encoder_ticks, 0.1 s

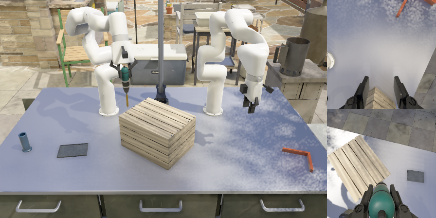R joints 39 -48 -2 137 -12 68 -156, 345 -170 396, 42 11 -90, 26 -97 0, 34. L joints 1 -24 -15 136 -6 67 -91, 401 431 249, 0 0 -100, 98 17 0, 50. Camera 1581 4 976, -85 1 -53, 1 100 0
2489,1497,2022,3605,1912,2822,273,34,2058,1776,1874,3594,1974,2815,1017,50

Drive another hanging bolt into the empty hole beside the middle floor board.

2489,1497,2021,3609,1912,2821,273,0,2058,1776,1875,3594,1974,2815,1017,50
